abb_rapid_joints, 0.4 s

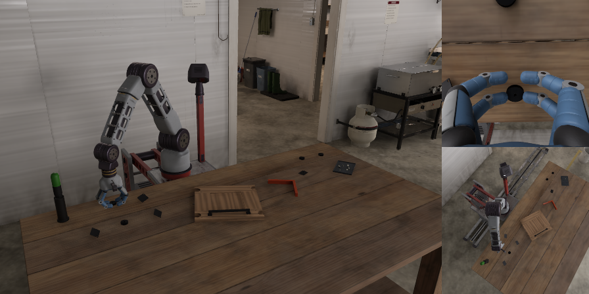R joints 58 24 118 1 38 32, 574 -400 24, 0 0 -100, 1 -100 0, 17, tips 18 -18 129, 18 15 128, -18 19 130, -18 -20 130. Torso joints 250. Base. Camera 2031 -683 881, -81 45 -38, 49 87 0
MoveAbsJ [57.7,23.7,117.5,0.6,38.3,31.6], vmax, fine, tool0;
g_MoveTo 17.0;
Set_thumb [18.4,-17.8,129.3];
Set_index [18.4,15.2,128.3];
Set_middle [-18.4,19.1,129.8];
Set_ring [-18.4,-20.2,129.6];
Set_torso [250.3];
Set_base [0.0,0.0,0.0];

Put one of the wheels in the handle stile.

MoveAbsJ [48.4,21.7,118.8,0.4,39.5,59.3], vmax, fine, tool0;
Set_thumb [18.4,-18.4,129.3];
Set_index [18.4,15.7,128.3];
Set_middle [-18.4,15.3,128.6];
Set_ring [-18.4,-16.7,128.0];
Set_base [0.0,0.2,0.0];
